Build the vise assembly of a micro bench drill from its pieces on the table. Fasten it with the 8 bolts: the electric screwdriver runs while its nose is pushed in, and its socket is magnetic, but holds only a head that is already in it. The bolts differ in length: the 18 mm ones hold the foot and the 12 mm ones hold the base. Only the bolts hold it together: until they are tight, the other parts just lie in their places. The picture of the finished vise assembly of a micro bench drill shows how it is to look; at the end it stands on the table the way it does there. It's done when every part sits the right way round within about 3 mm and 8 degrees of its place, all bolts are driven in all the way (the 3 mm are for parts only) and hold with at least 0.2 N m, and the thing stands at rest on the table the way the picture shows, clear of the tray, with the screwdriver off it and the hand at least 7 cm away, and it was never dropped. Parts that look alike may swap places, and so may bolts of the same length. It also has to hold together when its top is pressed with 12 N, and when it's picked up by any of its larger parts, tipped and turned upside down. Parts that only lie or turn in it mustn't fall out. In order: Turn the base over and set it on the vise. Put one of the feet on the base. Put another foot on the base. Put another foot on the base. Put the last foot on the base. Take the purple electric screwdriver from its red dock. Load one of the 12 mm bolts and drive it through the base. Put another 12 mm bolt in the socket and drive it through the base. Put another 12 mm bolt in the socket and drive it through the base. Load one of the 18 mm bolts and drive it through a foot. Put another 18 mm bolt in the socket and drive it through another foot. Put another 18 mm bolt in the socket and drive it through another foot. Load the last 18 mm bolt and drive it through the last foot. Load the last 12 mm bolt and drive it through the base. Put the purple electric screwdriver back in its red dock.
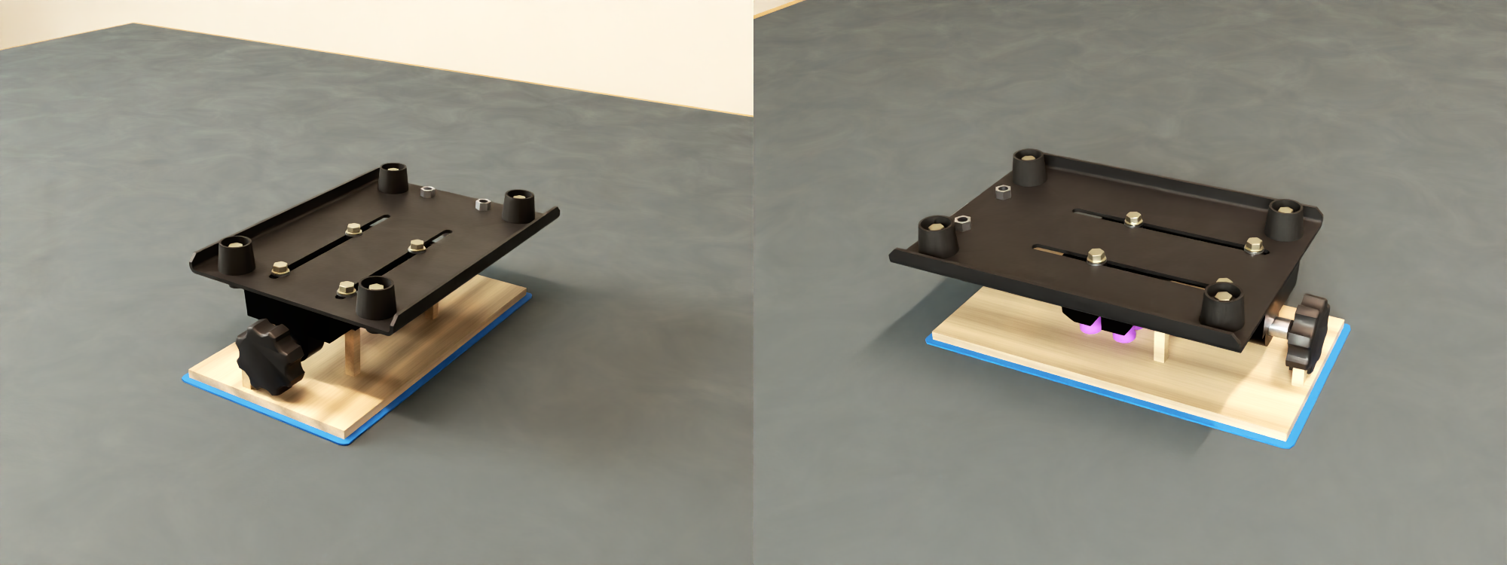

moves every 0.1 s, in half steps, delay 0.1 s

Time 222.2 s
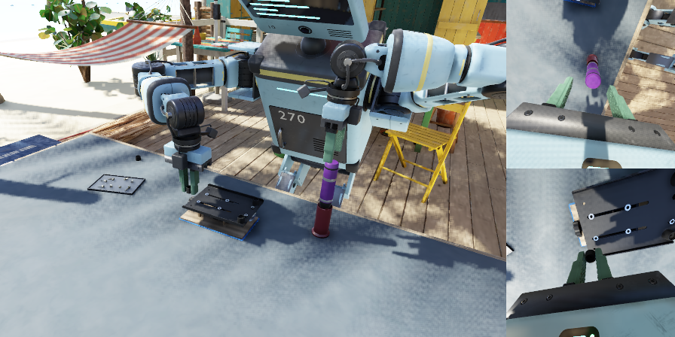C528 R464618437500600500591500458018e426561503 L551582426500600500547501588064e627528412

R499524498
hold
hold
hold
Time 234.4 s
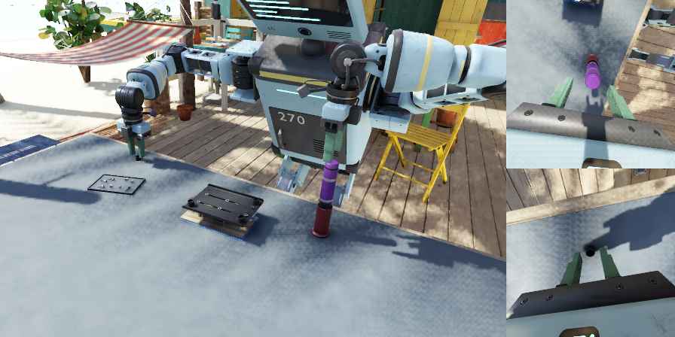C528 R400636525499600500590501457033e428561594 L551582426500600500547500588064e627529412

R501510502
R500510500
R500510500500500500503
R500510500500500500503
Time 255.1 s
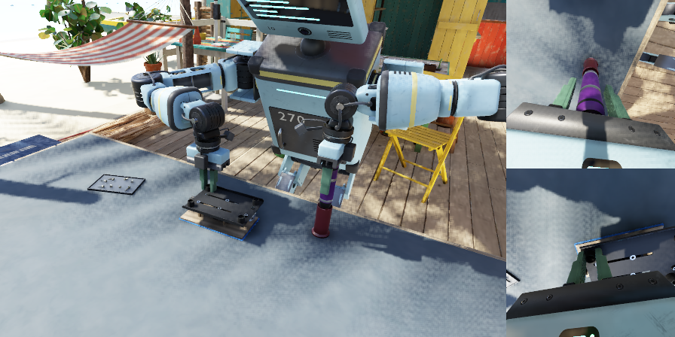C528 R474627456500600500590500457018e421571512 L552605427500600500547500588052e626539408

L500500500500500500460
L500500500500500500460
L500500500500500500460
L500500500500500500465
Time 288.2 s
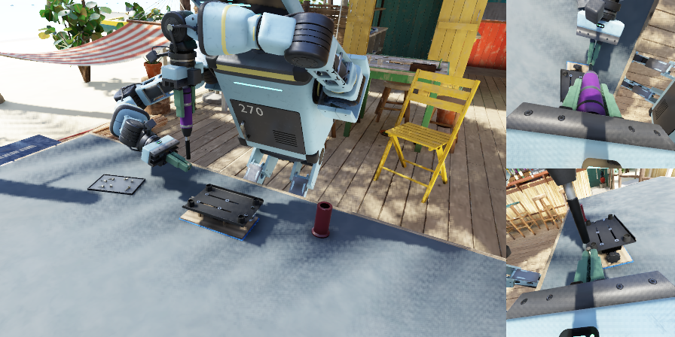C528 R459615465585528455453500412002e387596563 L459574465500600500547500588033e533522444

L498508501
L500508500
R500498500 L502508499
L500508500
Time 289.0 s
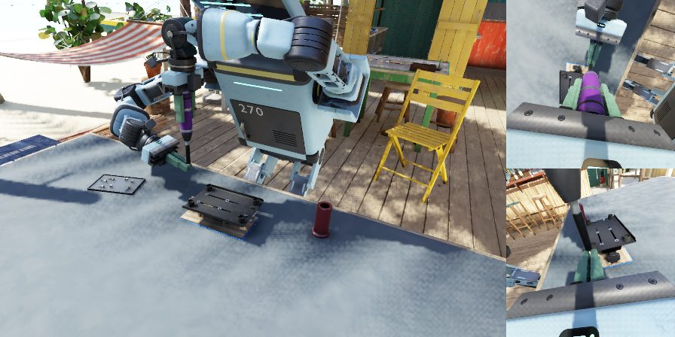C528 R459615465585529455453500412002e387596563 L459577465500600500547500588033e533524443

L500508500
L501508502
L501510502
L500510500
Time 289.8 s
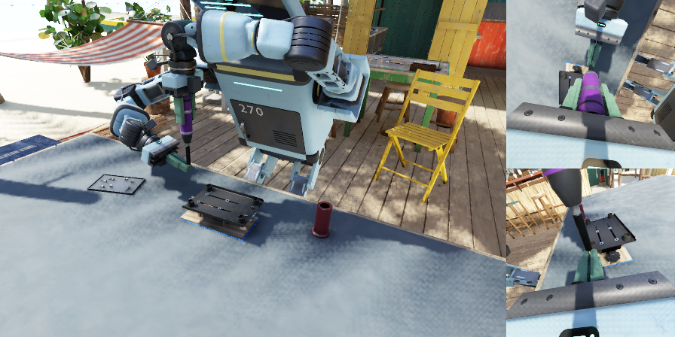C528 R459615465584529455453500412002e387595563 L459579465500600500547500588033e532524443

hold
hold
hold
hold
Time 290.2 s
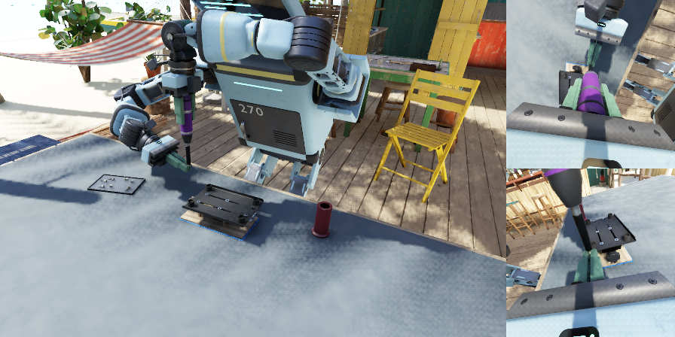C528 R459615465584529455453500412002e387595563 L459579465500600500547500588033e532524443

hold
hold
hold
hold
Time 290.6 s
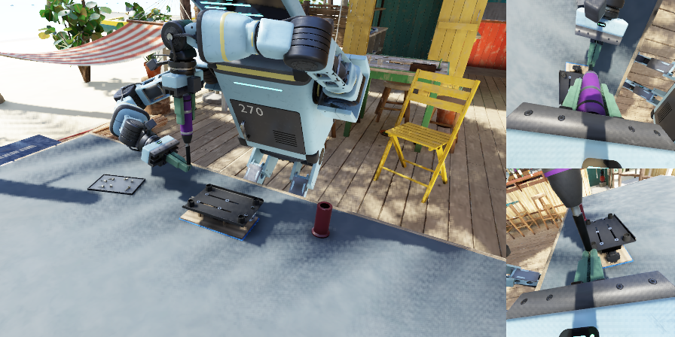C528 R459615465584529455453500412002e387595563 L459579465500600500547500588033e532523443

hold
hold
hold
hold
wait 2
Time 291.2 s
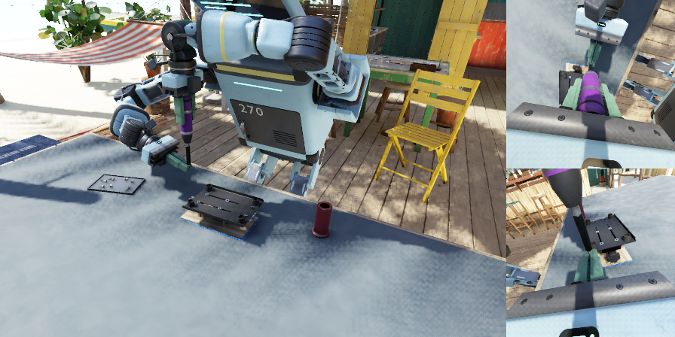C528 R459615465584529455453500412002e387595563 L459579465500600500547500588033e532523443

hold
hold
hold
hold
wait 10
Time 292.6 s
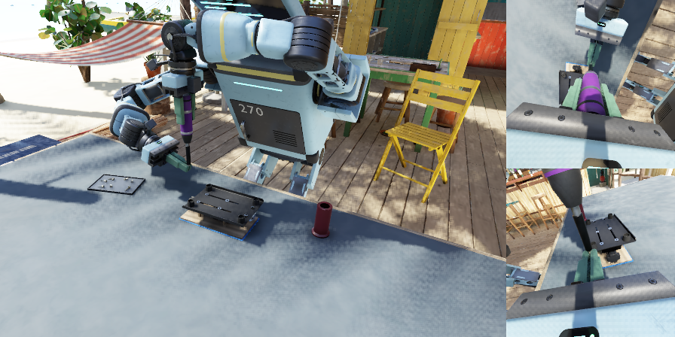C528 R459615465584529455453500412002e387595563 L459579465500600500547500588033e532523443

hold
hold
hold
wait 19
R500498500499500498515
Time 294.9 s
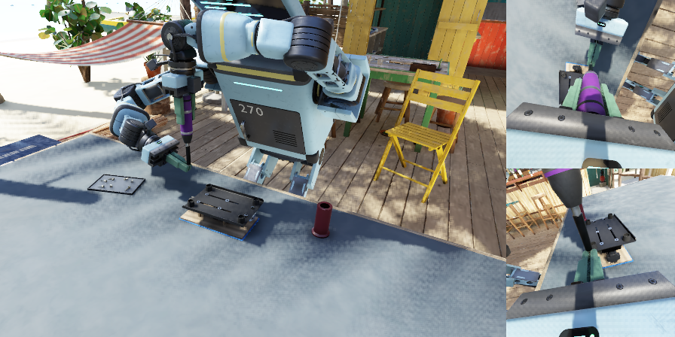C528 R459615465584529455453500412002e387595563 L459579465500600500547500588033e532523443

R500498500499500498509 L500502500
L498500501
L500494500
L504494500
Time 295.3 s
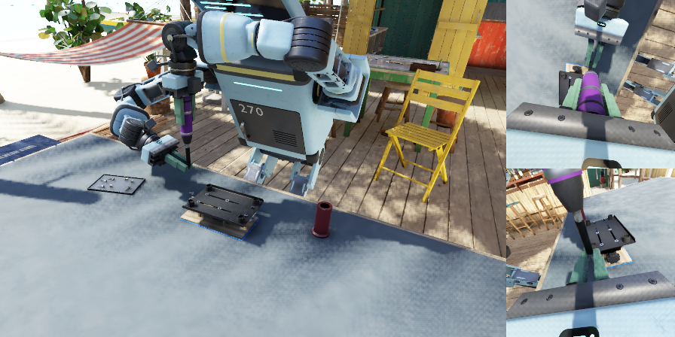C528 R459614465585528455453500412012e387596563 L459579465500600500547500588033e532524443

L521490489
R497502502 L541486472
R479502511504500502500 L552494448e555498470
R457506518510502508500 L553504431
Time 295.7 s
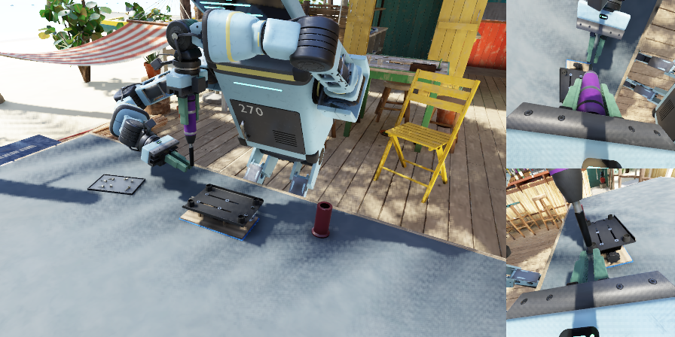C528 R459614465585528455453500412011e387596563 L463578462500600500547500588033e537523440

R431514518527506521500 L554510424
R414522517546510532500 L551512420e561514469
R405526517555514539500 L549512424
R402528517555518543500 L545512429
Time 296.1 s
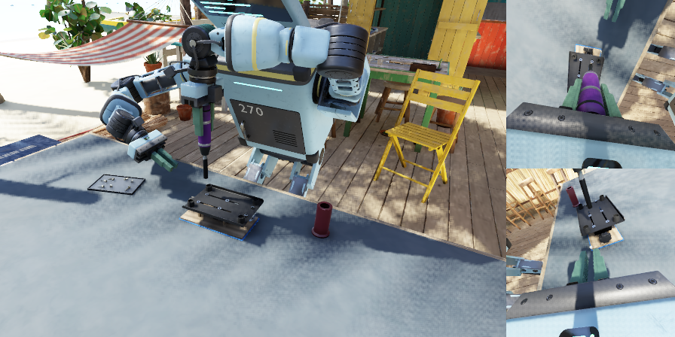C528 R445617469577549459448511415011e384586566 L475580446500600500547500588033e551526433

R397528517553524547500 L538520443
R396526518551526548504 L527524460e529514489
R396524518547528548500 L513526480500500500500
R397520520544530551500 L505524492
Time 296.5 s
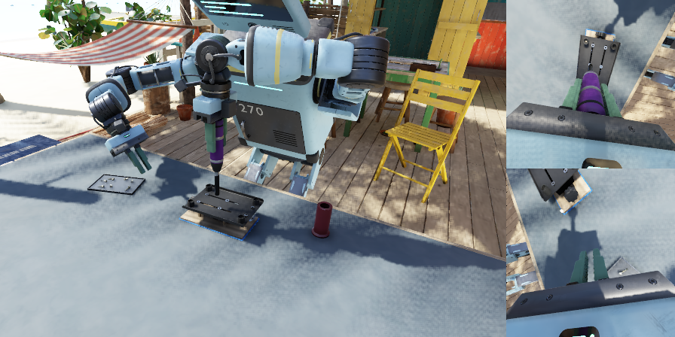C528 R422623473549584476429522433011e381577562 L483585433500600500547500588033e560530428

R400516518539530551497 L500514500
R412516515534526547500e501482460
R440516510523518533500
R465514505511510521500
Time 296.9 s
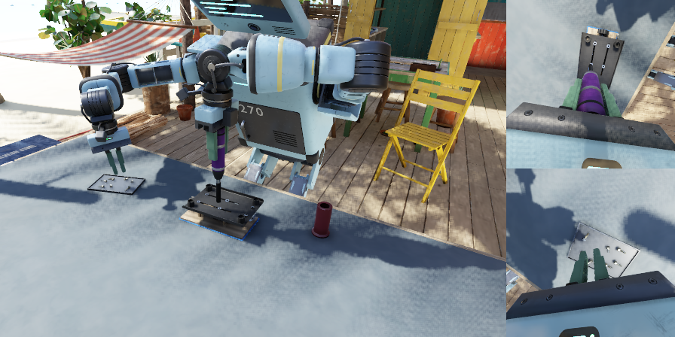C528 R401627477512599496411509456012e381573555 L483588432500600500547500588033e561532428

R479514501508506516500e509542485
R481516503509506514500e519576488
R485528507
R493530504501502502500e507528503
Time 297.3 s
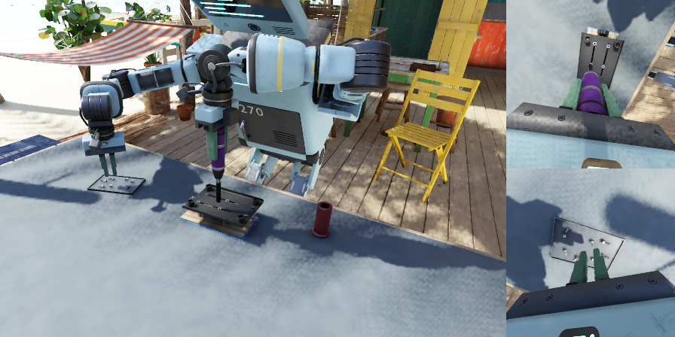C528 R394630478499600504407500462012e383581552 L484588433500600500547500588033e561532428

R501520502
R502506499
hold
hold
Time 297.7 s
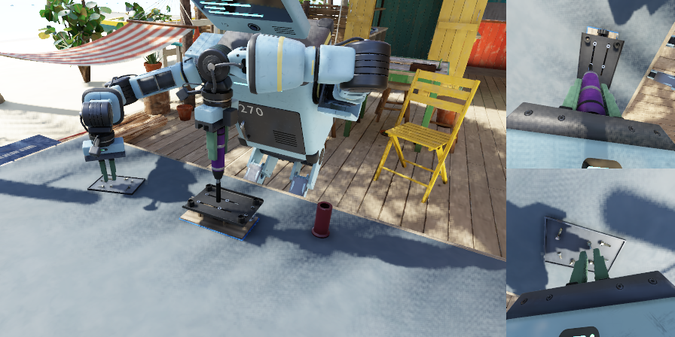C528 R394634478498600504407500463012e384585552 L483588433500600500547500588033e561532428

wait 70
R500500500500498500500
R500504500501488502500 L503500501
R499508498501484502500 L504502502
R499508498501490502500
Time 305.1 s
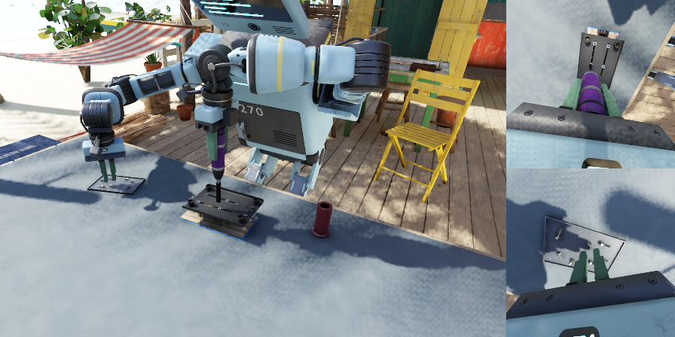C528 R393635478497600504409499460012e384585552 L484588433500600500547500588033e561532428

R500510500 L501500502
R501510502 L501502502
R500508500
R500508500 L500500500
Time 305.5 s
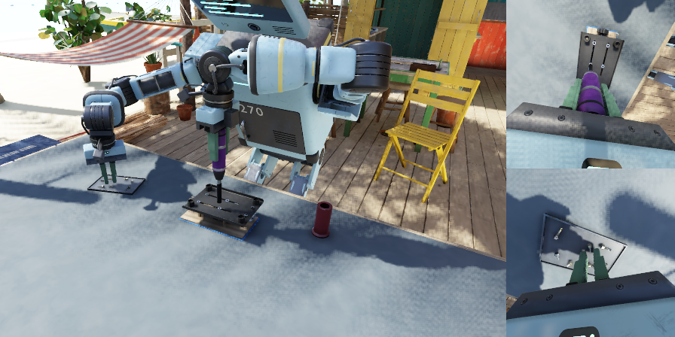C528 R393637478497600505410499456012e384585551 L484589433500600500547500588033e561532427

R500508500
R500506500
R500504500
R500504500
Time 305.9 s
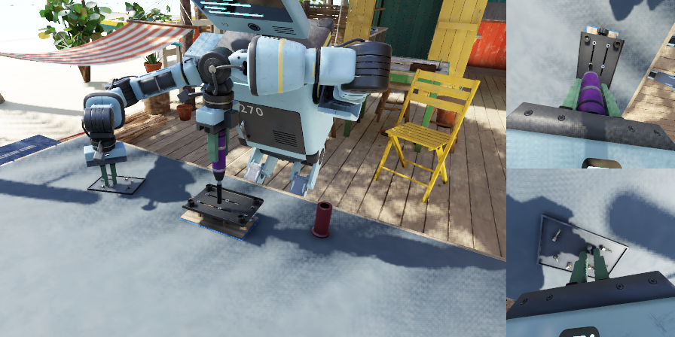C528 R393638478497600505410499456012e384586552 L484589433500600500547500588033e561532427

R500504500
R500504500
R500504500
R500504500
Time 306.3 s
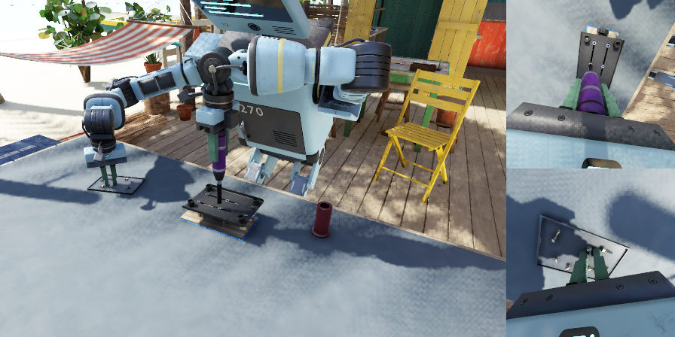C528 R393639478497600505410499456012e385586552 L484589433500600500547500588033e561532427

hold
R500500500
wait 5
R500500500500500500488
hold
hold
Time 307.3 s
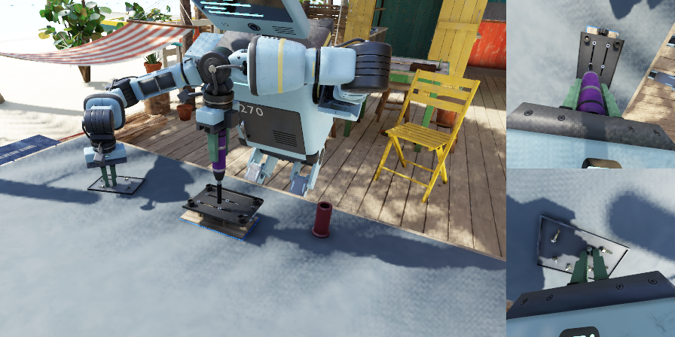C528 R393639478497600505410499456004e385586551 L484589433500600500547500588033e561532427

hold
hold
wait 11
L500500500
L500502500
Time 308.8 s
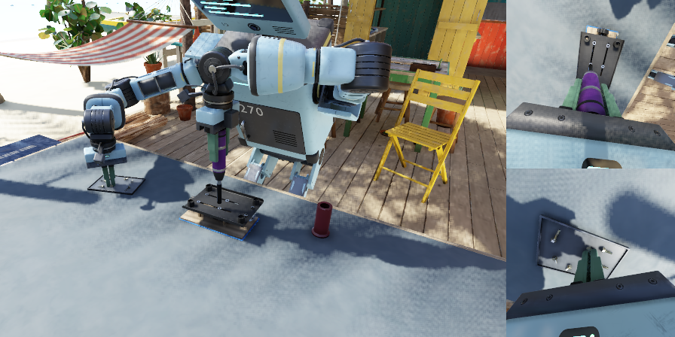C528 R393639478497600505410499456002e385586551 L484589433500600500547500588033e561532427

L500504500
L500504500
L500504500
L500504500
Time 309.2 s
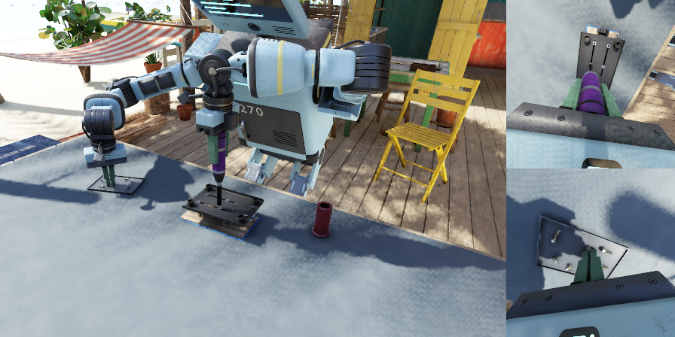C528 R393639478497600505410499456002e385586551 L484591433500600500547500588033e561533427

L500506500
L501506502
L501504502
L500504500
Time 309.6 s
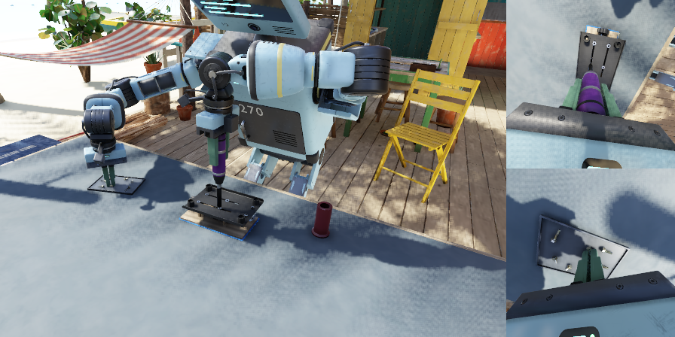C528 R393639478497600505410499456002e385586551 L484592433500600500547500588033e561534427

hold
hold
L500498500
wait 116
R500498500 L500496500
R501482502 L500478500
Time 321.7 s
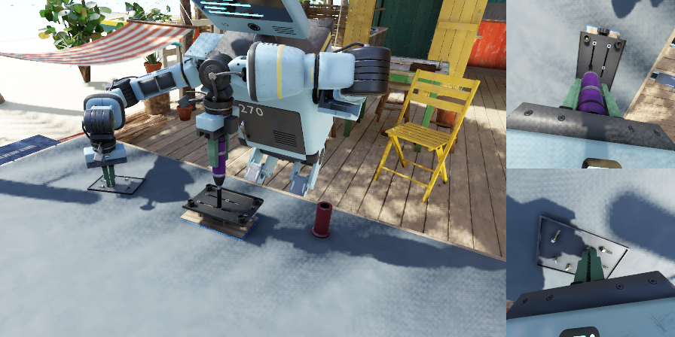C528 R393639478497600505410499456002e385586551 L484593433500600500547500588033e561534427

R506460501499498498500 L501456502
R532452494492492484500 L492444514
R565456487481484467500 L479446530e477468517
R591466483472476456500 L464460544
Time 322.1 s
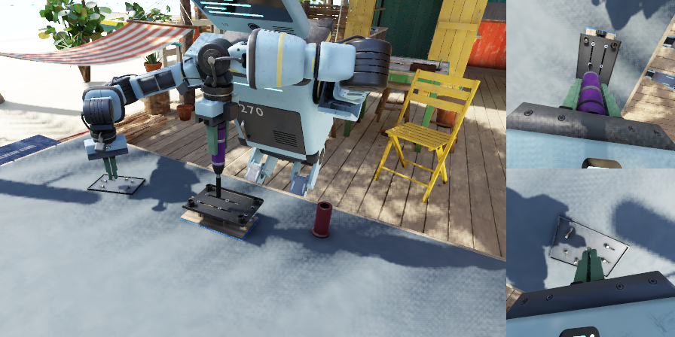C528 R398631477505600500413504452002e384585552 L483584435500600500547500588033e561531428

R603474480466474450500 L456474554
R609480478463474448500 L455484559
R609478478458474448500 L455484559e450484526
R609476478455476451500e508530531 L455484559
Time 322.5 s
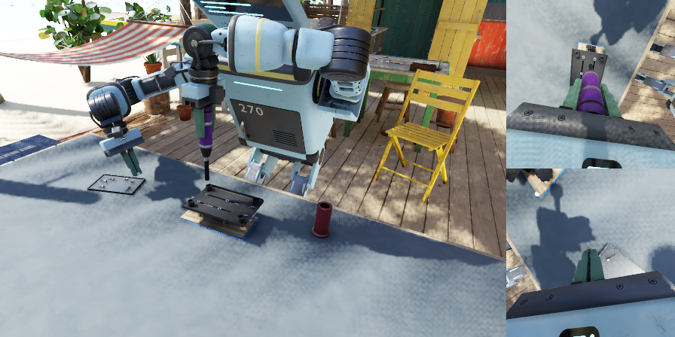C528 R421625472542589480428518433002e384588558 L473579447500600500547500588033e551527432

R606472481451478453500 L455484559
R601470481451482455500 L458484557
R597474481453486459500 L462488552
R585476482458488463500 L467488542
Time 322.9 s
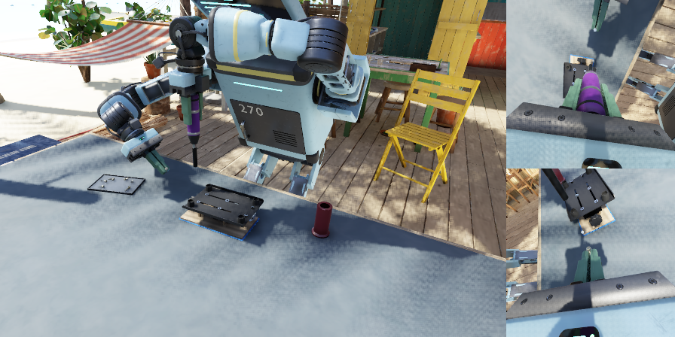C528 R444620468572559463446513417002e387596563 L464576459500600500547500588033e540524439

R571480486464492469500 L475492532e473490521
R553486490472496478500 L486494518
R537488495479498485500
R522494498487498491500
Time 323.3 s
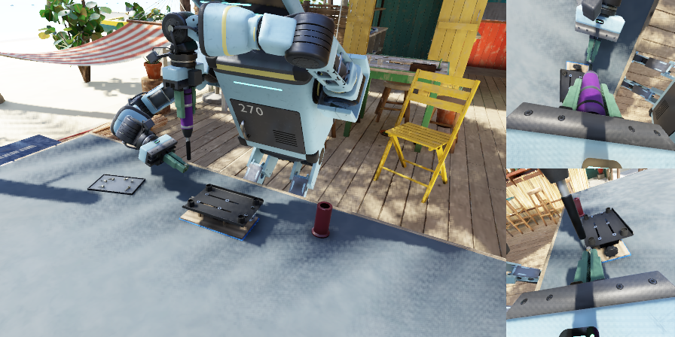C528 R458616465583532455452502412002e393606564 L459574465500600500547500588033e533522443

R508498497495498496500
hold
hold
hold
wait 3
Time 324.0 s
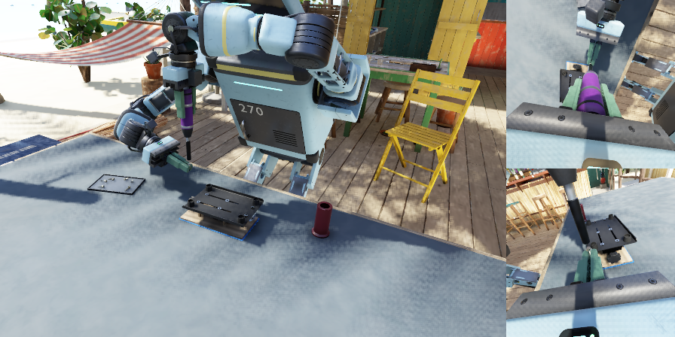C528 R459615465585528455453500412002e395609564 L459574465500600500547500588033e533522443

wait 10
L500502500
L500506500
L500510500
L500510500
L500510500
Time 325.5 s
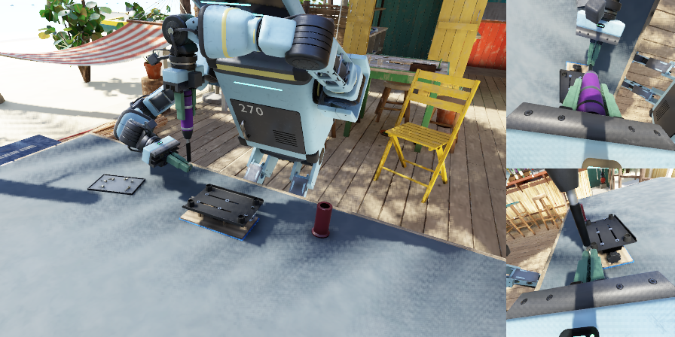C528 R459615465585528455453500412002e395609564 L459576465500600500547500588033e533523443

L500506500
L500504500
L500504500
R500498500 L498506501
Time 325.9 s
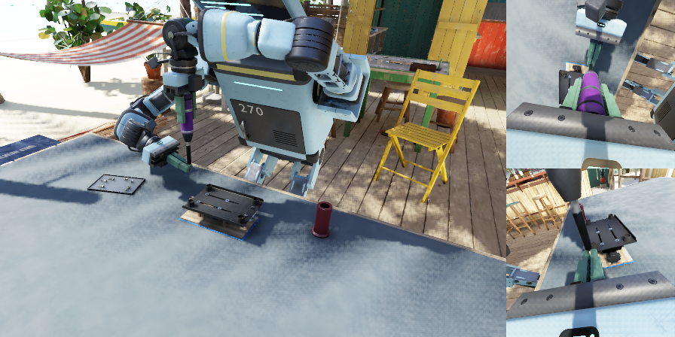C528 R459615465585528455453500412002e395609564 L459578465500600500547500588033e533524442

L500506500
L500508500
L500510500
hold
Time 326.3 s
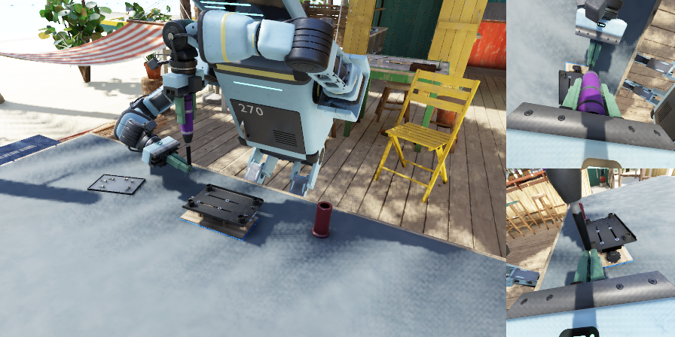C528 R459616465585529455453500412002e395609564 L459579465500600500547500588033e533524442

hold
hold
L500504500
hold
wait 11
